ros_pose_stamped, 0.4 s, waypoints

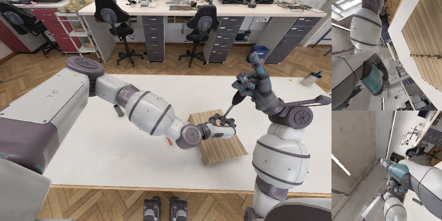R 442 -211 479, -27 92 28, 96 24 15, 0, tips 86 116 98, 31 45 89, 7 37 75. L 467 -279 256, 87 -45 -19, 46 89 -1, 0, tips 25 -51 133, 28 -66 135, 9 -56 79. Base. Camera 166 1 714, 59 1 -81, 2 -100 0
right_pose: {position: {x: 0.4424, y: -0.2110, z: 0.4794}, orientation: {x: -0.320, y: -0.510, z: -0.527, w: 0.600}}
right_gripper: {position: 0.0000}
right_thumb: {thumb_x: 0.0860, thumb_y: 0.1163, thumb_z: 0.0980}
right_index: {index_x: 0.0309, index_y: 0.0449, index_z: 0.0890}
right_middle: {middle_x: 0.0068, middle_y: 0.0371, middle_z: 0.0750}
left_pose: {position: {x: 0.4668, y: -0.2788, z: 0.2563}, orientation: {x: 0.177, y: 0.751, z: -0.153, w: 0.618}}
left_gripper: {position: 0.0000}
left_thumb: {thumb_x: 0.0247, thumb_y: -0.0508, thumb_z: 0.1333}
left_index: {index_x: 0.0278, index_y: -0.0661, index_z: 0.1353}
left_middle: {middle_x: 0.0087, middle_y: -0.0555, middle_z: 0.0788}
base: {forward: 0.0000, left: 0.0000, turn_left: 0.000}

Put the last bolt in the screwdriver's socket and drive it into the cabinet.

right_pose: {position: {x: 0.4422, y: -0.2109, z: 0.4802}, orientation: {x: -0.320, y: -0.514, z: -0.526, w: 0.597}}
right_thumb: {thumb_x: 0.0830, thumb_y: 0.1184, thumb_z: 0.0987}
right_index: {index_x: 0.0320, index_y: 0.0463, index_z: 0.0837}
right_middle: {middle_x: 0.0077, middle_y: 0.0410, middle_z: 0.0725}
left_pose: {position: {x: 0.4669, y: -0.2789, z: 0.2434}, orientation: {x: 0.177, y: 0.751, z: -0.152, w: 0.618}}
left_thumb: {thumb_x: 0.0254, thumb_y: -0.0550, thumb_z: 0.1310}
left_index: {index_x: 0.0287, index_y: -0.0634, index_z: 0.1336}
left_middle: {middle_x: 0.0087, middle_y: -0.0555, middle_z: 0.0798}
base: {forward: 0.0000, left: -0.0002, turn_left: 0.000}
